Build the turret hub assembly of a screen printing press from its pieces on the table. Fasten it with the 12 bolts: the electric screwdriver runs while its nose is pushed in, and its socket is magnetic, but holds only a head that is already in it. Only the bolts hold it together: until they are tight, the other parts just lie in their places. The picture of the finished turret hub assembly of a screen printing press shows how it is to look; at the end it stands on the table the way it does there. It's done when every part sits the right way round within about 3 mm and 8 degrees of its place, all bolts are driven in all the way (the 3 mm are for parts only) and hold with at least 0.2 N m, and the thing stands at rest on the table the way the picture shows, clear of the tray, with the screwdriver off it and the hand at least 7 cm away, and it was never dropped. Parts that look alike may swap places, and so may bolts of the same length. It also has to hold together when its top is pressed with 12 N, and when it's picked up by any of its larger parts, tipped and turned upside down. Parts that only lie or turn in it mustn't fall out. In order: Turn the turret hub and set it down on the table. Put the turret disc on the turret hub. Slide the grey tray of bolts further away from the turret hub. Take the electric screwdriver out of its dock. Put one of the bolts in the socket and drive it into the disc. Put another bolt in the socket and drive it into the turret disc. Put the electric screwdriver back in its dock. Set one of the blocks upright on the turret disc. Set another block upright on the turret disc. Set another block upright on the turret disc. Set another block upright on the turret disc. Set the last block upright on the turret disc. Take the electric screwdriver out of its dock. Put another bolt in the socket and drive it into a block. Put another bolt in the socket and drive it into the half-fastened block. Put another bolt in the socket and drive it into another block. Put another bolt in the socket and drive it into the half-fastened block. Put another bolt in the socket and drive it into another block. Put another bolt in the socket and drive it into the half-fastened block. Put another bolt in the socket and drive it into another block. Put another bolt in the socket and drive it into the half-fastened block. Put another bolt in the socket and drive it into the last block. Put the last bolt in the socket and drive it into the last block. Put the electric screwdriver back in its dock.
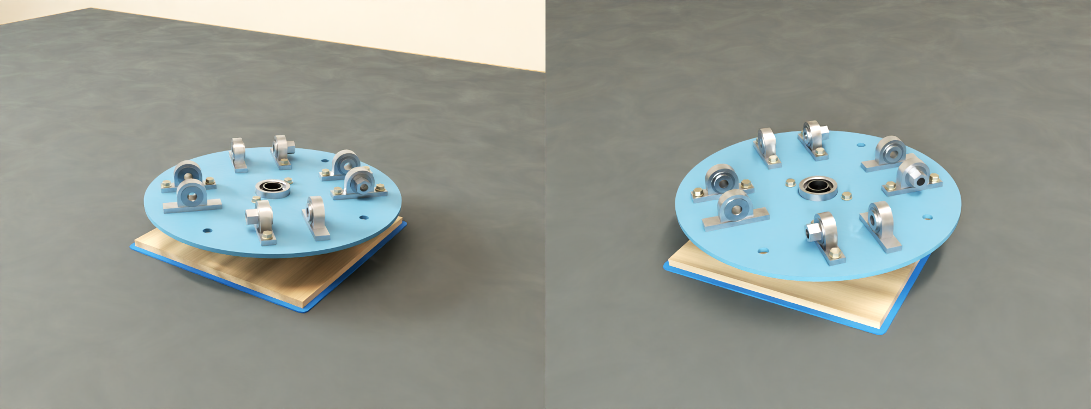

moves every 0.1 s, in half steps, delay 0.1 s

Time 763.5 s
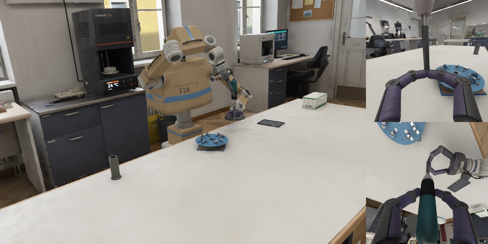C518 R564597653538592492522500598024t500481645i500521646e485532648 L564633653479500402402499521000t500507629i500494631e599629773

hold
R494496500500492500500
R496496498500470500500 L497498500
R496496498501458499500e484502480
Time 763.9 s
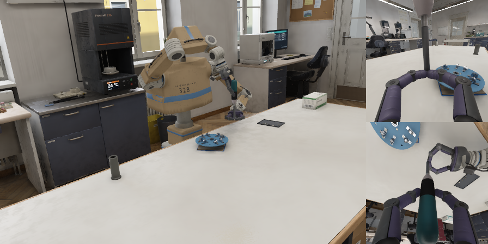C518 R564597653537592489529500596024t500481645i500521646e485531649 L564633653479500402402499521000t500507629i500494631e599629773

R496498498501454499500
R497496500500454500500
R497496500500456500500
R497496500499456499500
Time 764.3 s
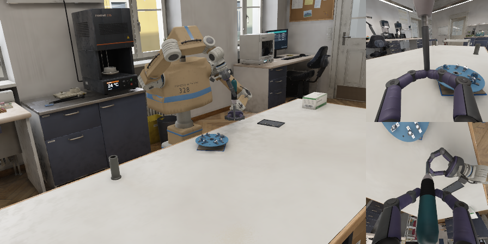C518 R565597653539592502496499600024t500481645i500521646e482532645 L564633653479500402402499521000t500507630i500494631e599629773

R497496500499456499500
R497496500501454499500
R497496500501454499500
R497496500500456500500
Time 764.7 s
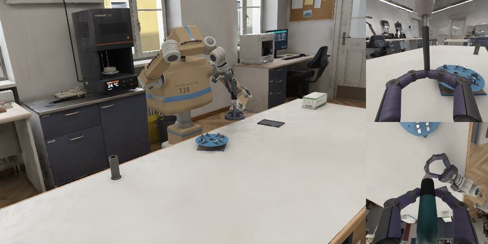C518 R565597653536592515463499593024t500481645i500521646e481533644 L564633653479500402402499521000t500507630i500494631e599629773

R497496500500456500500
R497496500500466500500
hold
hold
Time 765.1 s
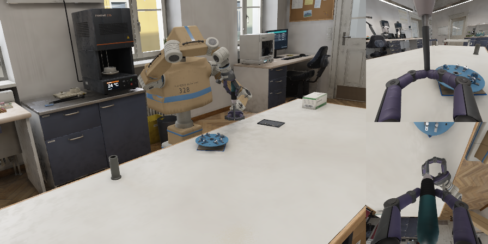C518 R565597654530592525437499578024t500481645i500521646e484533646 L564633653479500402402499521000t500507630i500494631e599629773

hold
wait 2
Lt500494496i500509494
Lt500496497i500507496
L497500500t500497498i500505497
